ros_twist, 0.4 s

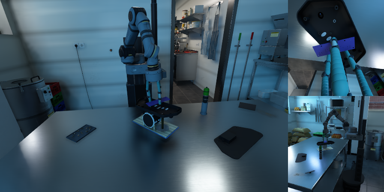R 496 107 161, -5 8 -100, 78 -62 -9, 66. Base. Camera 1293 7 512, -93 3 -37, 5 100 -5

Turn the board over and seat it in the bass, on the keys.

twist: {linear: {x: -0.008, y: 0.017, z: 0.017}, angular: {x: -0.16, y: 0.03, z: -1.74}}
gripper: {position: 0.056}
cmd_vel: {linear: {x: 0.000, y: 0.000}, angular: {z: 0.000}}
